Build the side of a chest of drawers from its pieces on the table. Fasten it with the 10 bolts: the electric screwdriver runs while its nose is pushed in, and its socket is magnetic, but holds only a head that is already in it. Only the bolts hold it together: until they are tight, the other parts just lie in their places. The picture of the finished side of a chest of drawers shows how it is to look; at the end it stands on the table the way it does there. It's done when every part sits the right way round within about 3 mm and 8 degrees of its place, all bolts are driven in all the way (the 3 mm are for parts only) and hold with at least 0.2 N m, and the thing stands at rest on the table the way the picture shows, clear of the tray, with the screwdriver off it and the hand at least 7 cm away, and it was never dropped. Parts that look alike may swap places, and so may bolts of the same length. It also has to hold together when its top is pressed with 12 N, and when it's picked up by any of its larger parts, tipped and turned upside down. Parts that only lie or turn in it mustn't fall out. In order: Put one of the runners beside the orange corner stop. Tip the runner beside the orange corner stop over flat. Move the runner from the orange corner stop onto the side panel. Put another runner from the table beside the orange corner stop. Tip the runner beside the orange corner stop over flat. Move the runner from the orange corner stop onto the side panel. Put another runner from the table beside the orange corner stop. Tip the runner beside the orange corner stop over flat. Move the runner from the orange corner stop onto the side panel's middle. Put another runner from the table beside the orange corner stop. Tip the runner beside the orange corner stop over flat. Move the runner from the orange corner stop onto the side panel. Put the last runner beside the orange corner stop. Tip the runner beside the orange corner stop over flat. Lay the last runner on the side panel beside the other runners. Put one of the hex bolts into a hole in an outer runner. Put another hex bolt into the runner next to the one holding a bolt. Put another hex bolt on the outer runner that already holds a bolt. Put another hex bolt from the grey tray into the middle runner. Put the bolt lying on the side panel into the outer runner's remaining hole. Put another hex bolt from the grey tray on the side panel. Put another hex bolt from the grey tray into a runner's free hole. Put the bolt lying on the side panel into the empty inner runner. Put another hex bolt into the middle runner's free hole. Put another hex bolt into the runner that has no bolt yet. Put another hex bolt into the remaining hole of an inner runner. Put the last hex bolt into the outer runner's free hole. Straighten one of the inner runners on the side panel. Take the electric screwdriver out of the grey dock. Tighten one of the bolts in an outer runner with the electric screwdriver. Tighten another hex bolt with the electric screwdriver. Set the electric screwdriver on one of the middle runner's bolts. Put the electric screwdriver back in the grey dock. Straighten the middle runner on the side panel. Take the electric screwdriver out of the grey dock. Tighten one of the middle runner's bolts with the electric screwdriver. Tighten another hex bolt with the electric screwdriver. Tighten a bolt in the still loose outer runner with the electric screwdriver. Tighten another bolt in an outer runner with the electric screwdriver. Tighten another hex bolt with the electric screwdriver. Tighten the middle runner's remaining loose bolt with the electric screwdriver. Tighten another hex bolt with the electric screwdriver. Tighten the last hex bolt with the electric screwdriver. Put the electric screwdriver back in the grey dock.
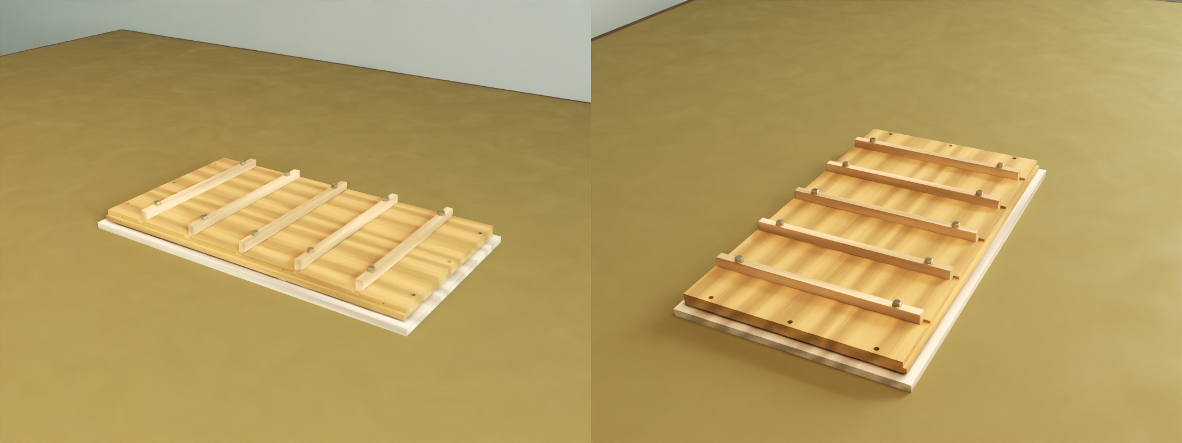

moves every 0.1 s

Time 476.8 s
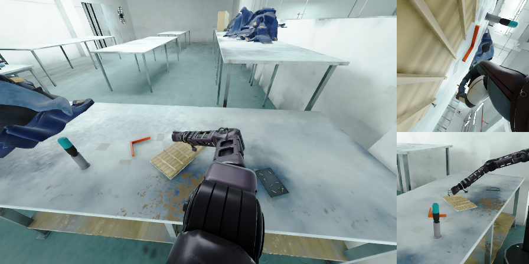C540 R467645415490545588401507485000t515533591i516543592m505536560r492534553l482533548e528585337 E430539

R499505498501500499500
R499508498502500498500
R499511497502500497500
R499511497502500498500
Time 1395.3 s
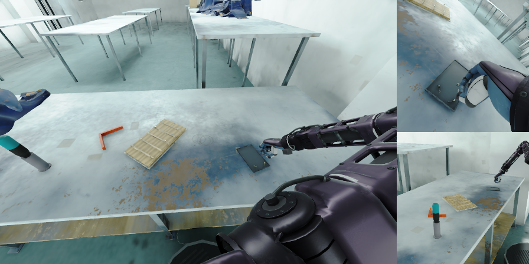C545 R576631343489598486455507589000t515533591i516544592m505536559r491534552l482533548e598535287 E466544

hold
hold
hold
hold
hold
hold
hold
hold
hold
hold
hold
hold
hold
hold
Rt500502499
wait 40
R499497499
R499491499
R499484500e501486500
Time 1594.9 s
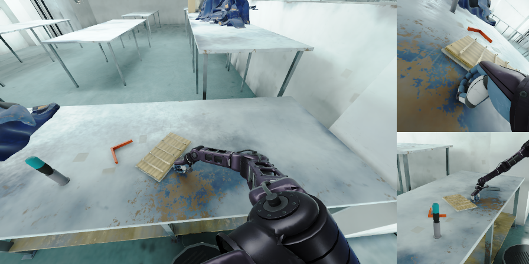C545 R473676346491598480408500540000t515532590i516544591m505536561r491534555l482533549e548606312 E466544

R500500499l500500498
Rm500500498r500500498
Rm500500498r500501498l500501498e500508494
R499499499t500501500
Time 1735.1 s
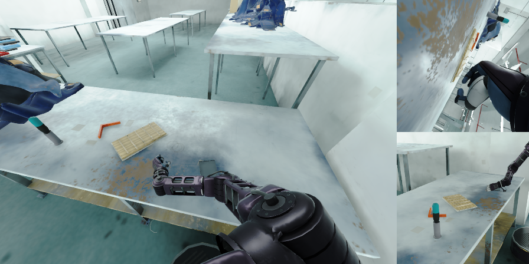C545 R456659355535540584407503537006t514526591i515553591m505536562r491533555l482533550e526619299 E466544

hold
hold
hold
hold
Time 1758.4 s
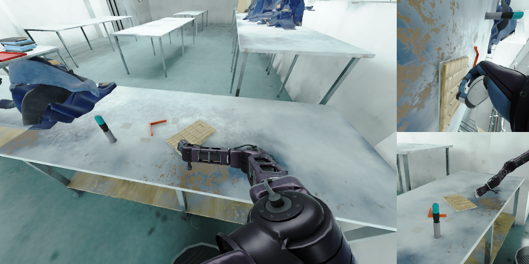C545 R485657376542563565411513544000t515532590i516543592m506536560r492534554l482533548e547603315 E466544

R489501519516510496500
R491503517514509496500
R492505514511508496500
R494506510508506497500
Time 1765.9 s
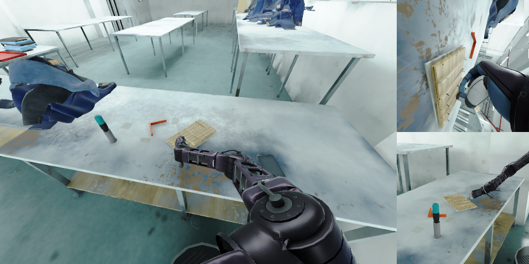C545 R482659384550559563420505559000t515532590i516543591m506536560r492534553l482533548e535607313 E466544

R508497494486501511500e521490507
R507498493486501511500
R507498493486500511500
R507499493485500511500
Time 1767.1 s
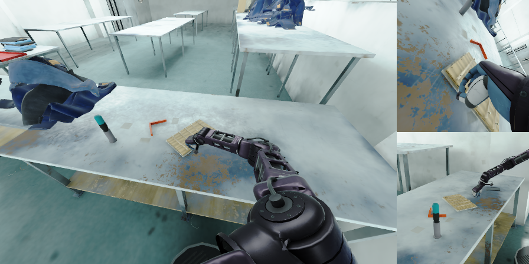C545 R491660375508599507418502558000t515533590i516542591m506536559r492534553l482533548e555596317 E466544

R508500494485500512500
R508499494485501512500
R507501494487501511500
R505504495489500509500
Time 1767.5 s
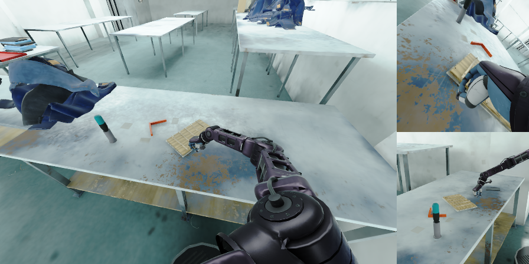C545 R494661372492599487418501558000t515533590i516542591m506536559r492534553l482533548e557596316 E466544

R502509496492500506500
R500514497495500503500
R500518498
R501520498
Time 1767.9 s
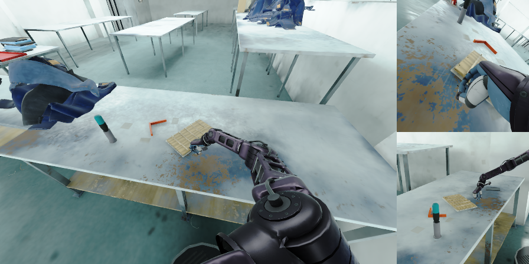C545 R494666371488597481418501557000t515533590i516542591m506536559r492534553l482533548e553599315 E466544

R501520498
R500518499
R499514499
R499509499
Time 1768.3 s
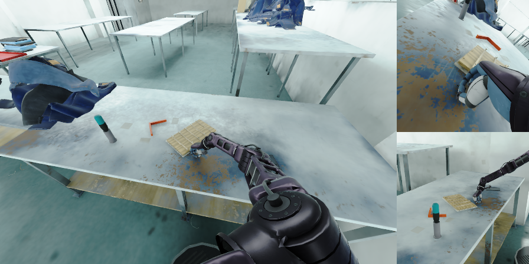C545 R495674371488597481418501558000t515533590i516542591m506536559r492534553l482533548e548603314 E466544

R500505499
hold
hold
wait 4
Rt500498500i500503500m500500501r500499501
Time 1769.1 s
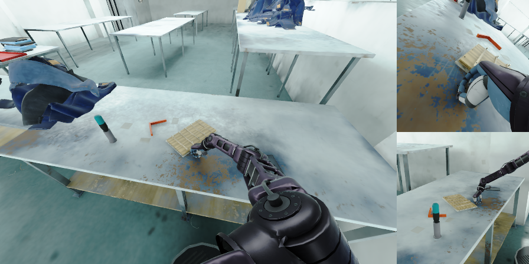C545 R495675371488597481418501558000t515533590i516542591m506536559r492534553l482533548e547604314 E466544

Rt500495501i499508501m500500502r500500502l500500501
Rt500494501i499509501
Ri499507500m500500502r500500502
Rl500500501
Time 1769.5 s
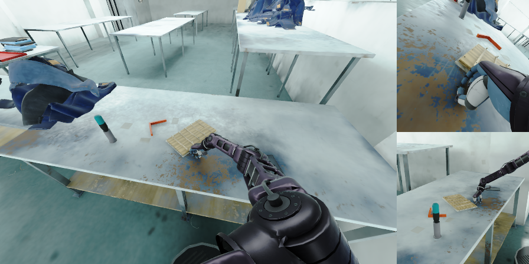C545 R495675371488597481418501558004t515527591i515551592m506536562r492534555l482533549e547604314 E466544

hold
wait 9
R500497500
R500494501t500502500
R502491503t500505499i500497499r500500499l500500499
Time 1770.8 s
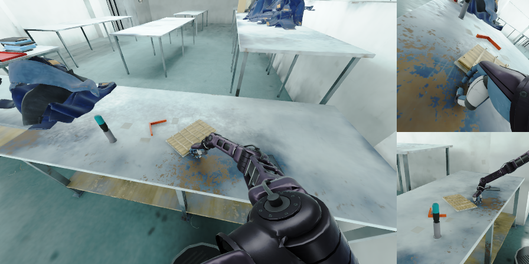C545 R495674372488597481418501558005t515527591i515553591m506536562r492534556l482533550e547603314 E466544

R505491504t500509496i501493497m500500498r500500497l500500498
R507492506t501512493i502489494m500500497l501500498
R507493507t501511495i502490495r500500498l501500498
R505495505t500494503i499505503m499500502r500500502l500500501
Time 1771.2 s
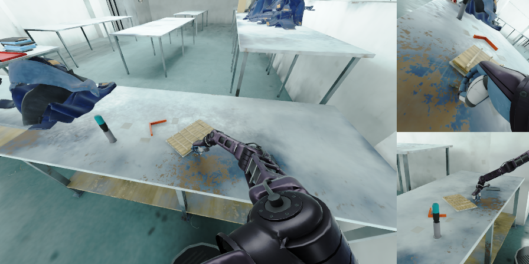C545 R497671374488597481418501558000t515535587i516546588m506536560r492534553l482533548e548601316 E466544

Rm499500502r500500502
Rm500500502
Rr500500501l500500501
hold
hold
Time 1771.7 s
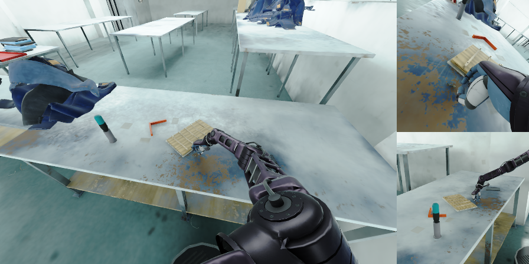C545 R498671375488597481418501558001t515529590i515551591m505536562r492534555l482533550e548601316 E466544

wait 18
R499500498
R497502496500498500500
R495505493500496500500
R492507491500495500500
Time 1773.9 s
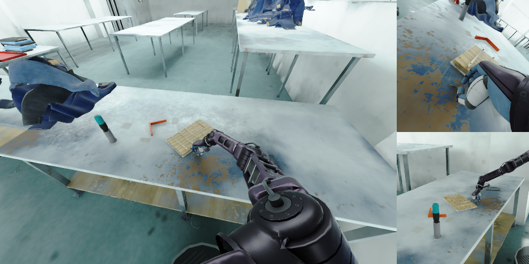C545 R497672373488597480416501555002t515529590i515551591m505536562r492534556l482533550e547602316 E466544

R492508490500495500500
R494507492
R497506494500498500500
R499505497
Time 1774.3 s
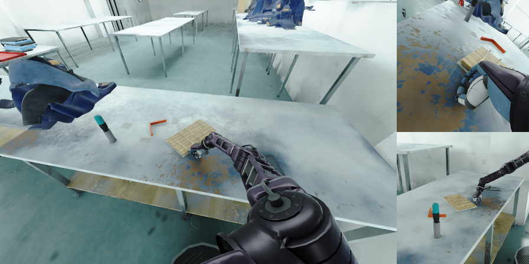C545 R495676371489597480414501551002t515529590i515551591m505536562r492534556l482533550e544604315 E466544

R500503499
hold
Rt499499501
hold
Ri500500501
hold
Rt499499501
R500501499
Rt499504500i500495500
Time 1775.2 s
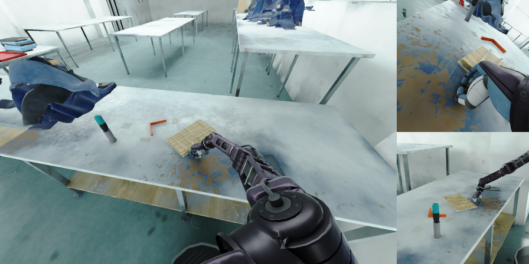C545 R495676371489597480414501551002t515529590i515550592m505536562r492534556l482533550e543604315 E466544

Rt500504500
R500500499t500504500i501495500
Rt500503501i501495500
Rt500503500
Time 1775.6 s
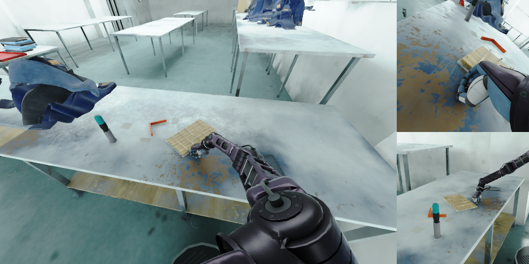C545 R495676371489597480414501551000t515533591i516544592m506536562r492534556l482533550e543604315 E466544

R499501499t500499499i500499499
Rt500501498i500498498m500500498r500500498l500500499
Rl500500498
Rt500502499m500500497r500500497
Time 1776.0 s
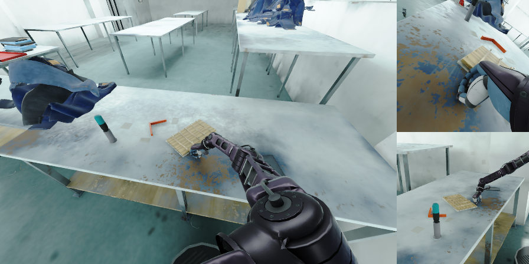C545 R495676371489597480414501551000t515533589i516544591m506536560r492534553l482533548e543604315 E466544

Rt500502500l501500498
Rm500500498r500500498
Rr500501498e498505496
R500499499
R500496498
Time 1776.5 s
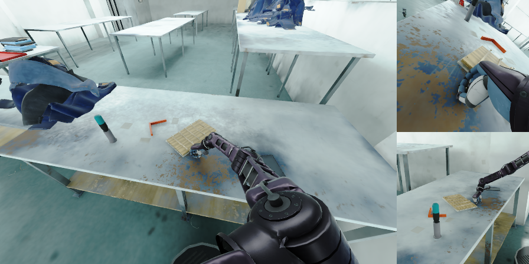C545 R495676371489597480414501551000t515533590i516544591m506536558r492535551l483533547e542605314 E466544

R500493498i500499500
R500488498r500500501
R500484499
R500479499
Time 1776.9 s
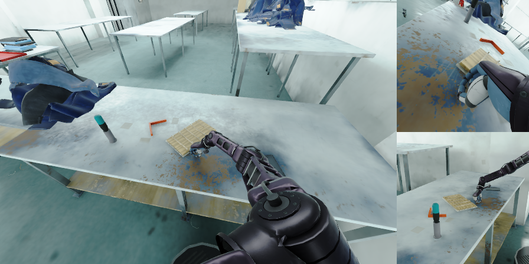C545 R495673371489597480414501551000t515533590i516544592m506536558r492535551l483533547e547604314 E466544

R500476500
R500474500m500500501
R499475500
R499480499
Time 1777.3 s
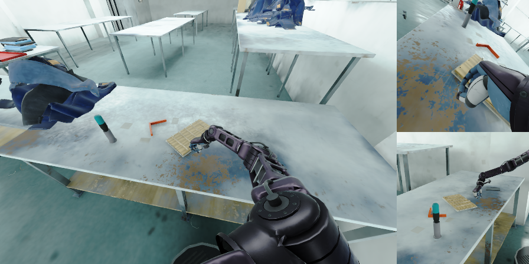C545 R495663371489597480414501551000t515533590i516544592m506536558r492535552l483533547e553600315 E466544

R500486499
hold
hold
R499499499
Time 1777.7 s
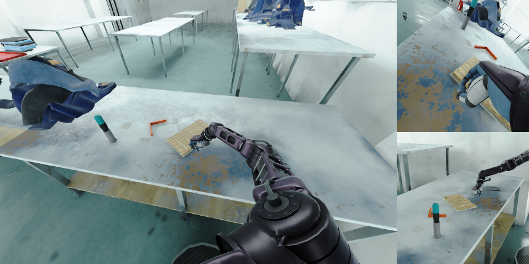C545 R495658371489597480414501551000t515533590i516544592m506536559r492535552l483533547e555599315 E466544

hold
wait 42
R499499499501500500500t501500500
R498499500504500498500r500500501l500500501
R497499502507500495500
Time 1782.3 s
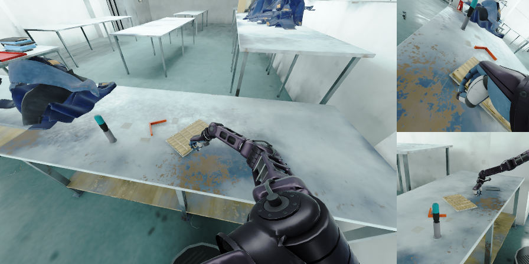C545 R495658371490598482414501551000t515533590i516544592m506536559r492535552l482533547e555599315 E466544

R495499503510500493500m500500501
R493498503512500492500
R493498503513501490500
R493498503514501489500t499500500
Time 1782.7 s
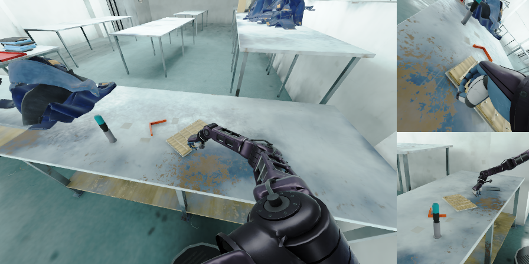C545 R493658374502600498414503551000t515533590i516544592m506536560r492535553l482533548e556598315 E466544

R492499503515501490500r500499501
R491499504516500490500l500500501
R491499504515500489500
R491498505515501489500
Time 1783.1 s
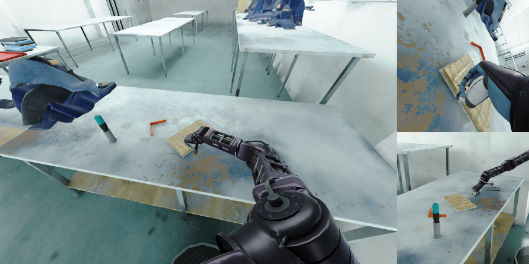C545 R490658376517597519415504553000t515533590i516544592m506536560r492534554l482533549e553599315 E466544

R491498505515501489500m500501501
R492499504515501489500
R491500504516500489500
R491501504516500489500t500501500
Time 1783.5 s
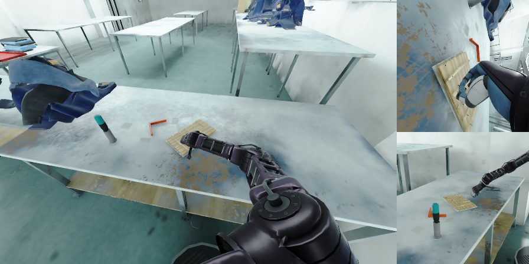C545 R487657379532586539417506555000t515533590i516544592m506537560r492534554l482533549e548603314 E466544

R492501504515501489500
R493500504515501489500
R492500504516501489500
R492500504516500489500
